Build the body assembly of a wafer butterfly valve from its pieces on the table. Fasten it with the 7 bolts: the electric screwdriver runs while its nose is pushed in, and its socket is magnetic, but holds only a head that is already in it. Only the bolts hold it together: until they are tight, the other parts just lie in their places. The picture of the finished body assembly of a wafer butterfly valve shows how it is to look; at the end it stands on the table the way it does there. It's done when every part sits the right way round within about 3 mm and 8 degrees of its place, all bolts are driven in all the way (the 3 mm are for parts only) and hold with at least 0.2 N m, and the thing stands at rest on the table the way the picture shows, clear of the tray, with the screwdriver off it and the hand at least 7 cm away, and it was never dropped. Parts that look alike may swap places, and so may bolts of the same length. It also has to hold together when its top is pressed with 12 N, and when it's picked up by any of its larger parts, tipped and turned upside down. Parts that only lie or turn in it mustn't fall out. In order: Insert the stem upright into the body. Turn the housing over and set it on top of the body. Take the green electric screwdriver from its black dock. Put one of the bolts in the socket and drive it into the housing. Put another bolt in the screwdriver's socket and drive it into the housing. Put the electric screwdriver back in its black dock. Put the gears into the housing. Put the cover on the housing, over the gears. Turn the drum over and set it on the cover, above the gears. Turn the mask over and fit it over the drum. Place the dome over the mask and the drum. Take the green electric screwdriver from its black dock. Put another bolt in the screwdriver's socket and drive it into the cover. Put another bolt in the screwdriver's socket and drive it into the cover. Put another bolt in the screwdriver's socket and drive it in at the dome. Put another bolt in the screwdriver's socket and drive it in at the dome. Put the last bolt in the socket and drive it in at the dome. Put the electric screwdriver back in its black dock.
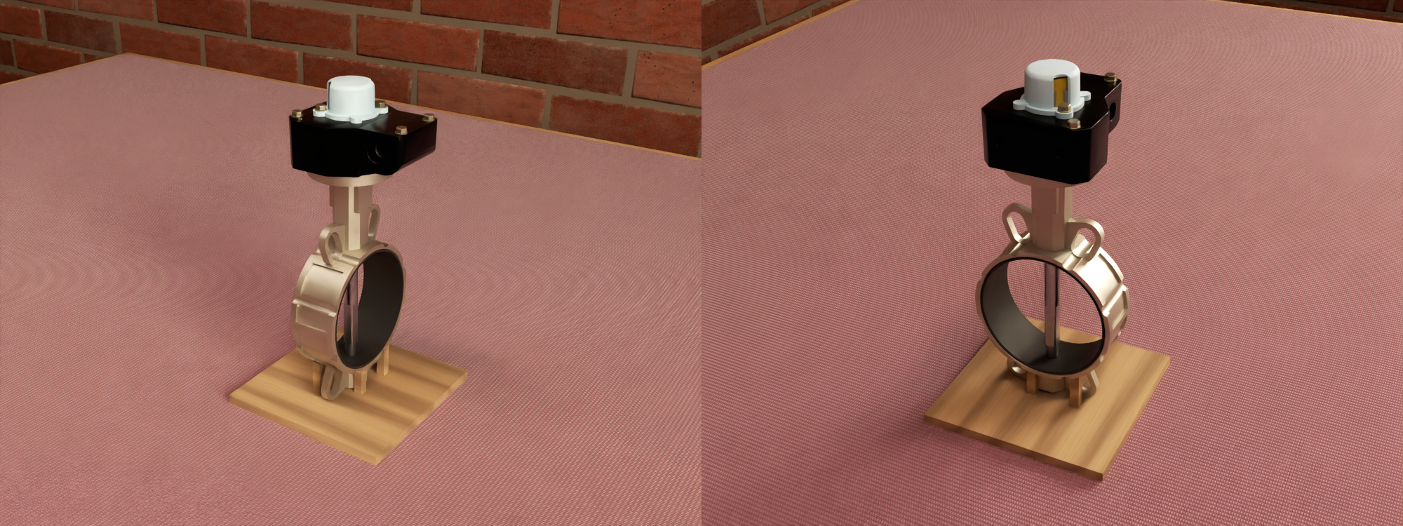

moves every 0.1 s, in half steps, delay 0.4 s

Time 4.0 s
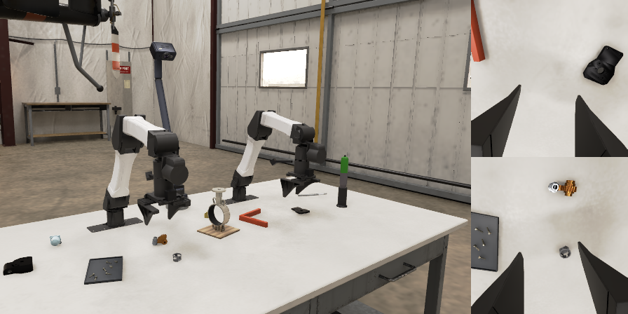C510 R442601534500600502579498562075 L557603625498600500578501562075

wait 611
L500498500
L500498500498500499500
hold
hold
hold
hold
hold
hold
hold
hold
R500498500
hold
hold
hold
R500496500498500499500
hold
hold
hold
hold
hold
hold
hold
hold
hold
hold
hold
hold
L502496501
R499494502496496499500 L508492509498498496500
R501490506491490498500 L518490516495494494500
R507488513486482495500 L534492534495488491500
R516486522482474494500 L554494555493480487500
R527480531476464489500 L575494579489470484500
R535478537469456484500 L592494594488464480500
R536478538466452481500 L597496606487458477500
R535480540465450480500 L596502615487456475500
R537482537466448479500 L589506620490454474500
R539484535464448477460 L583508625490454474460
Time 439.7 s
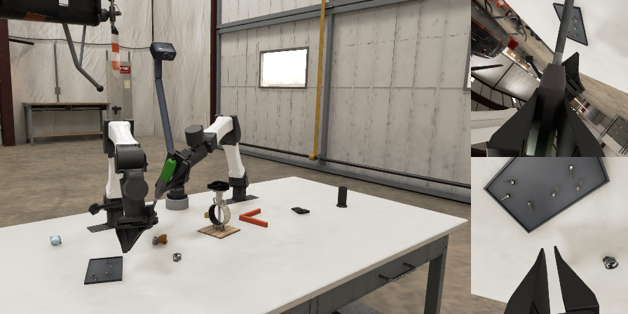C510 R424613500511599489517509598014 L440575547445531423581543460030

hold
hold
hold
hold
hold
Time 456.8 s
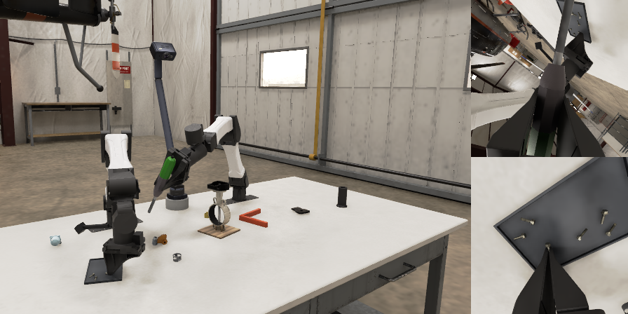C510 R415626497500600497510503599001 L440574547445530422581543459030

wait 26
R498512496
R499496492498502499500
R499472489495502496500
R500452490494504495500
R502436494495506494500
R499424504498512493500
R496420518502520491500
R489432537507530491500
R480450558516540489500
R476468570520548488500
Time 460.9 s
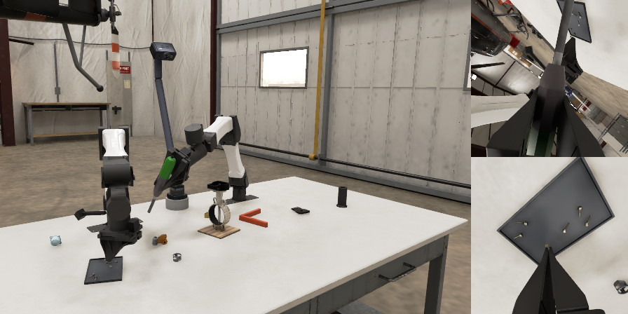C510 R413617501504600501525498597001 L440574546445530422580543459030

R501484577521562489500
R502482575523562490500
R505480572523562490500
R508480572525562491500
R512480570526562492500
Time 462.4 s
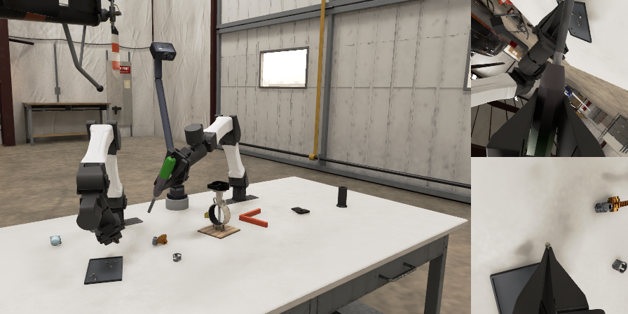C510 R410618534528591530588463531001 L440574546445530422580543459030

R525480537530558498500
R524484534530558498500
R525486532530558498500
R525488530530558498500
R528490526530558498500
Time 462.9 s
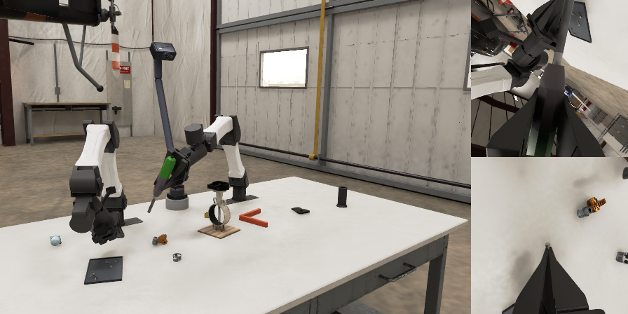C510 R412616542538586535592460497001 L440574546445530422580543459030

R527490524530556498500
R528488519530556498500
R526488518530556498500
R526488515530556498500
R525488514531554499500
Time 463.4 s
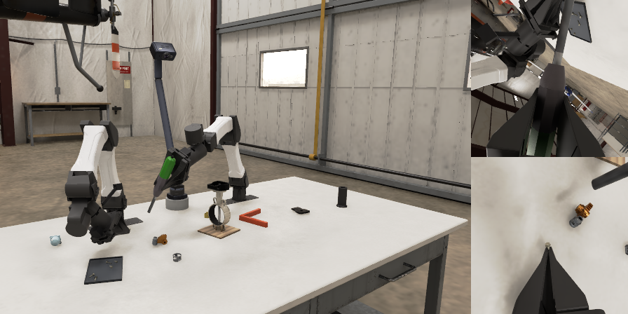C510 R415615549548579539587466464001 L440574546445530422580543459030

R524488511532554497500
R524488508534554499500
R525488507534554499500
R525486507535552497500
R524486506535552497500
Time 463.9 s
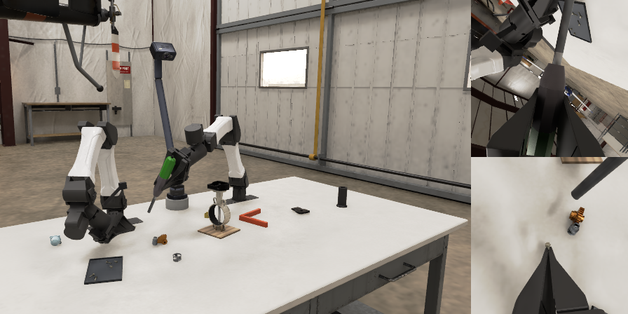C510 R417615555558571540573476436001 L440574546445530422580543459030

R522486504537552498500
R519488502537552498500
R517488501537550498500
R518490499538550497500
R518490499540548498500
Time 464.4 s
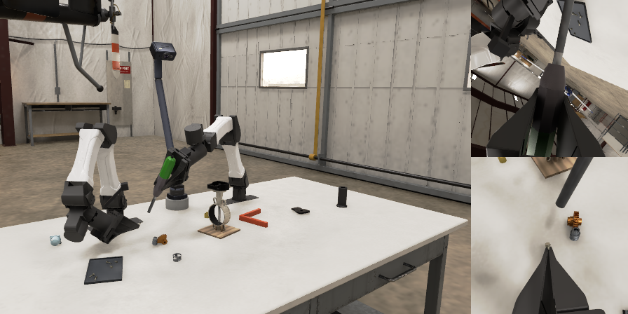C510 R420614558567563538554493416001 L440574546445530422580543459030

R516488499541548496500
R517482498542546498500
R517472498545544497500
R520464490541538496500
R522456484536530495500
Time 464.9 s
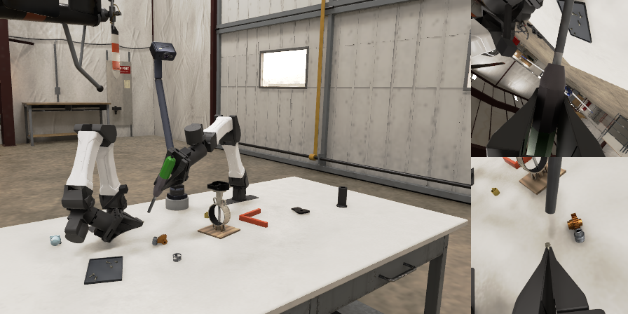C510 R423613561576555535532515406001 L439574546445530422580543459030

R521456483529524495500
R518460486525518494500
hold
R512474491
hold
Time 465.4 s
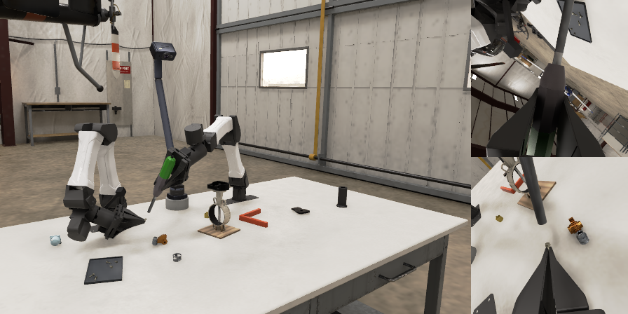C510 R425610562582548531514535407001 L439574546445530422580543459030

hold
hold
R503486492
hold
hold
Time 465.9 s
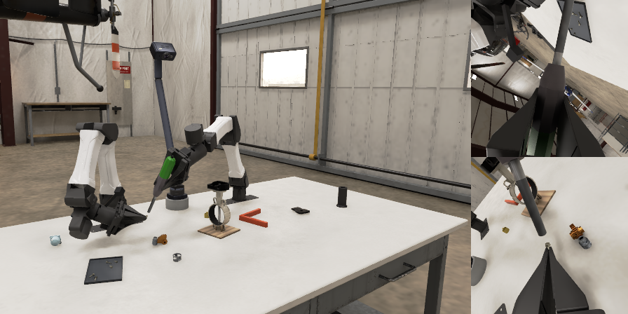C510 R427608561584544531510543410001 L439574546445530422580543459030

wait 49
R503488492498502499500 L485414486
R503488492493500499500 L493408489473502512500
R503486492487498500500 L499404492
R505484491484496501500 L501402493473500509500
R506480489482496501500
R506480489482496501500
R506480489482496501500
R506482492484496501500
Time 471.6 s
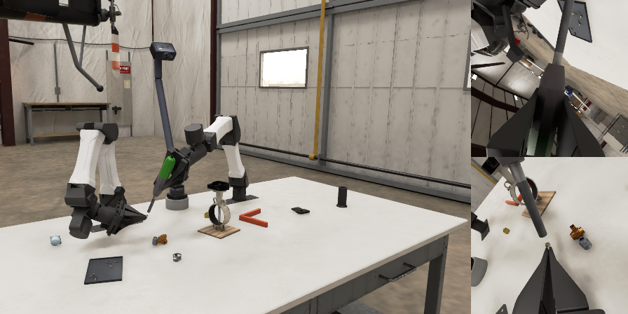C510 R427607561585544531510543410001 L440574546445529422580543459030

R505484491487496500500 L498404493
R505486491488498499500 L495412496475502509500
R505486491 L492418497477502510500
L492420497
R503488492 L492420497478502508500
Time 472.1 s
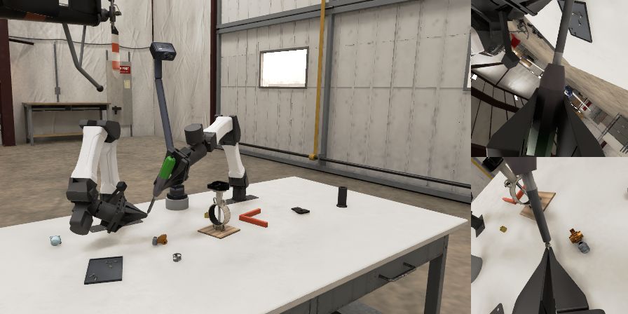C510 R427605560584547529512536407001 L440574546445529422581543459030

L495420496
hold
hold
hold
hold
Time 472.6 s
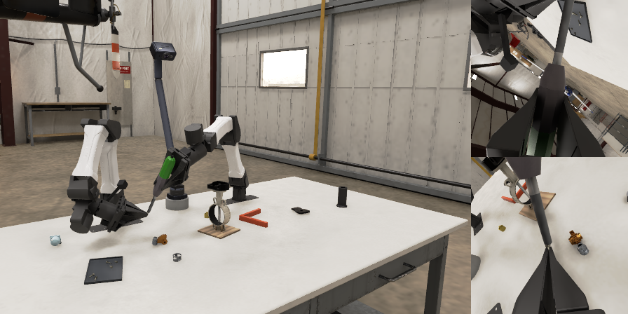C510 R428604560583548529513534407001 L440574546445529422581543459030

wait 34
L495418496
R501492496498498503500 L496412495475502509500
R497496500502498507500 L498406493474502510500
R496498499506498512500 L498404493471502511500
R496498499508500516500 L498404493
R496500499508500519500
R497500500506500518500 L496404495
hold
hold
R498498499
hold
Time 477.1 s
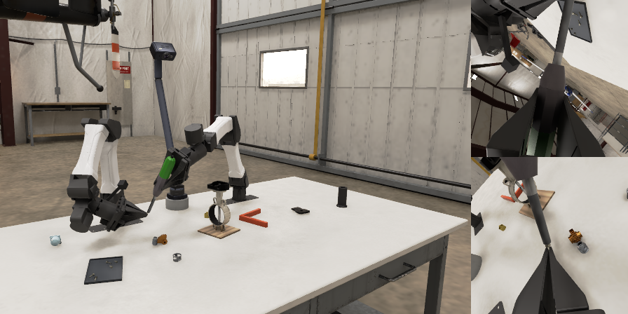C510 R427604560582550529511536407001 L440574546445529422581543459030

hold
hold
hold
hold
hold
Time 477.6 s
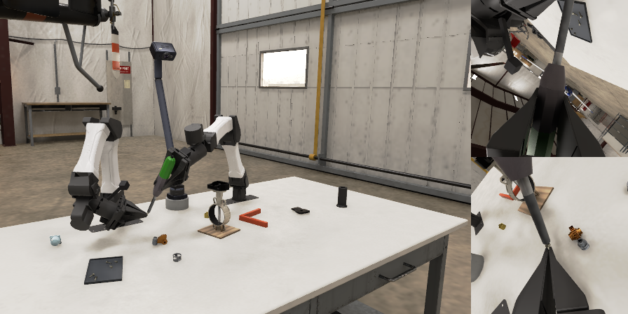C510 R427605560580552530509539408001 L440574546445529422581543459030

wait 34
R501494498497498500500
R503494500496500499500
R504494498
hold
R504492498
R502492497
R502488494494500498500
R502486491 L494406495474502510500
R503484490491500498500 L492412497475502509500
L491416498478504508500
L492418497
hold
hold
hold
hold
hold
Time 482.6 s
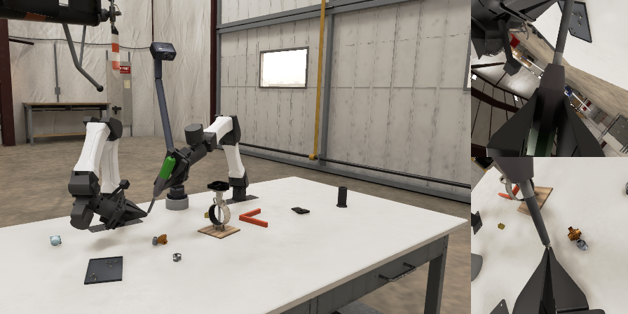C510 R427604560580553529509537408001 L440574546445530422581543459030

hold
hold
hold
hold
hold
hold
hold
hold
hold
hold
hold
hold
hold
hold
hold
hold
hold
hold
hold
hold
hold
hold
hold
hold
hold
hold
hold
hold
hold
hold
hold
hold
hold
hold
hold
R504490495
R504494498500500497500 L490416497
R504498501503500500500 L488416496477504510500
R503498502504500498500
R505498504
hold
R506496505
hold
hold
hold
R505496504502500497500
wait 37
L491418495
R506486495503504492500 L485442503487506507500
R511470486501510486500 L475480516499510504500
R514454478502514478500 L467520533513512500500
R518440471502520471500 L461558551527516498500
R521428466501524466500 L456592567538520494500
R524424460499526462500 L456618580547522491500
R525420458499526462500 L457628585550522491500
L457630585552522492500
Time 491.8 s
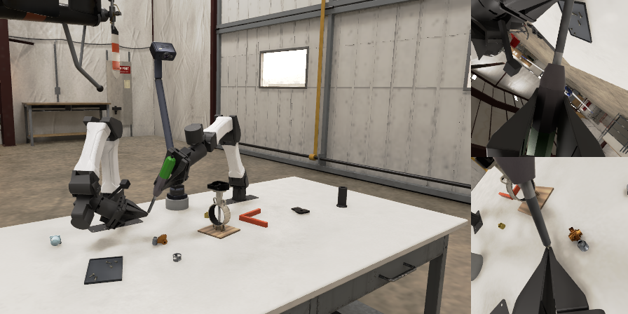C510 R428604560580553530510538408001 L439574547444530423580543459030

R524428460500526464500 L461614576546520493500
R521438463499522469500 L468588561535518494500
R520448468498520473500 L473562548526516495500
R518458474497516478500 L477538536517514498500
R513472480497512485500 L486502522504510501500
R507488488496506492500 L492460507491506505500
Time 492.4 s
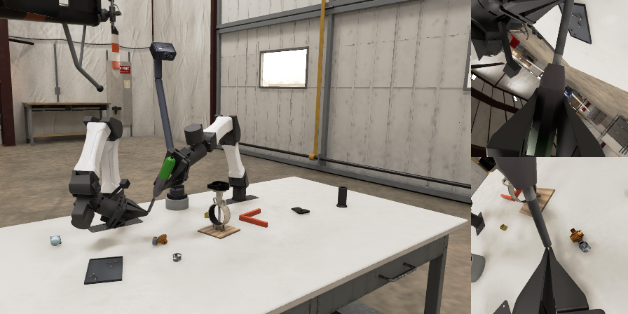C510 R428603560581551530510539408001 L438575548444531423580544459030

R505494491496504495500 L494442501485504506500
R505494491 L494442501
R505494491 L493442502485504506500
hold
hold
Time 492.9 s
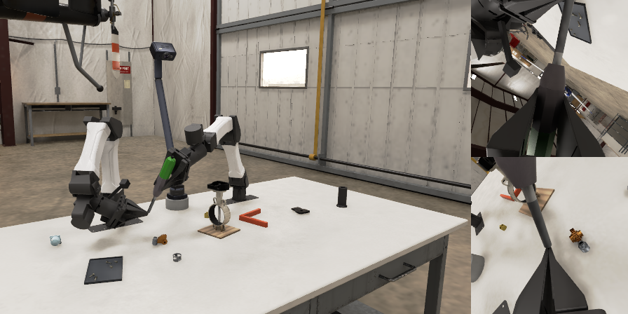C510 R428603560580552530509538408000 L439574547444530423580544459030

hold
hold
hold
hold
hold
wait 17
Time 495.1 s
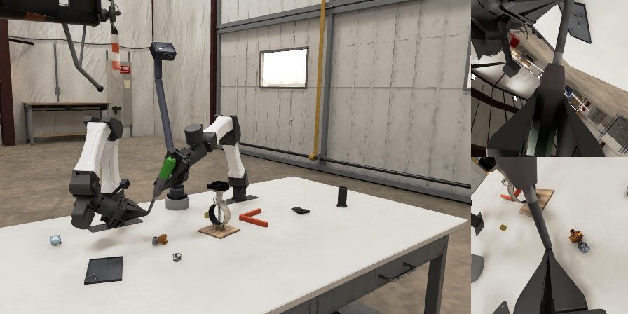C510 R428604560580552530510538408000 L440574547445530422580544459030

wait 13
R504496495500504497500 L493432499481504508500
R502500497500502500500 L499412494475502509500
R501502498500502500514 L502402491473502509500
hold
hold
hold
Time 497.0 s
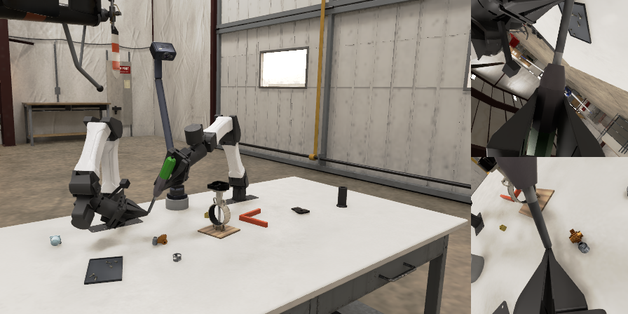C510 R428604560580552530510538408000 L440574547445530422580543460030

L496402495
hold
hold
hold
hold
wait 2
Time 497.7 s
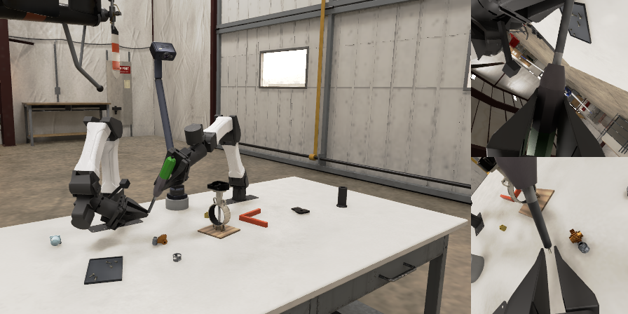C510 R428604560580552530509538408014 L440574546445530422581543460030

hold
hold
hold
hold
hold
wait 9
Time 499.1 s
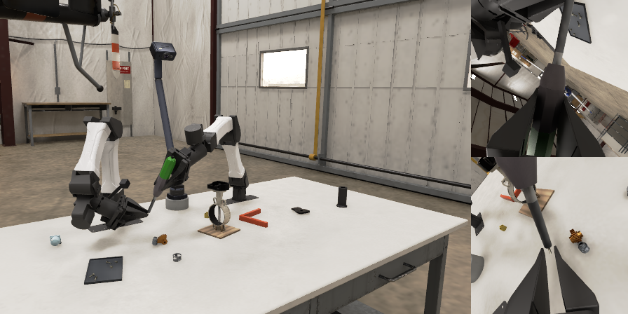C510 R428604560580552530509538408014 L440574546445530422581543460030

hold
hold
hold
hold
hold
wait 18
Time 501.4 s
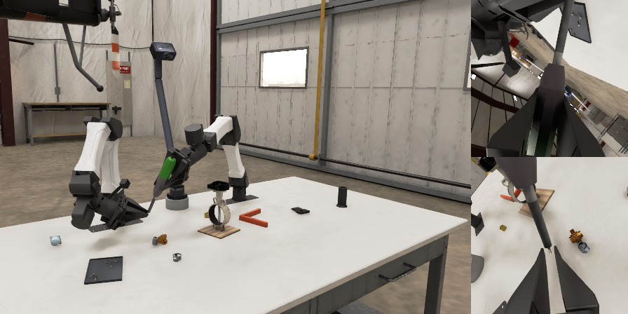C510 R428604560580552530509538408014 L440574546445530422581543460030

hold
hold
hold
hold
hold
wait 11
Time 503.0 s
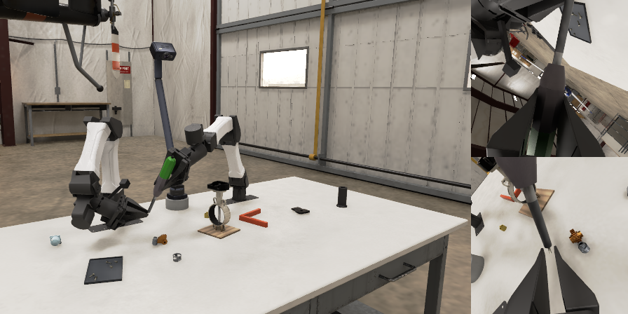C510 R428604560580552530509538408014 L440574546445530422581543460030

hold
hold
hold
hold
hold
hold
hold
hold
hold
hold
hold
hold
R501502498
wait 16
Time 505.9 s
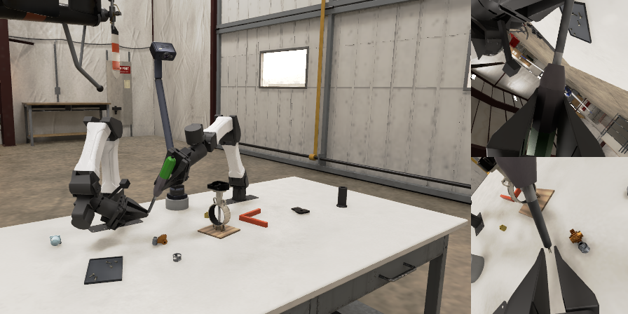C510 R428604560580552530509538408014 L440574546445530422581543460030

hold
hold
hold
hold
hold
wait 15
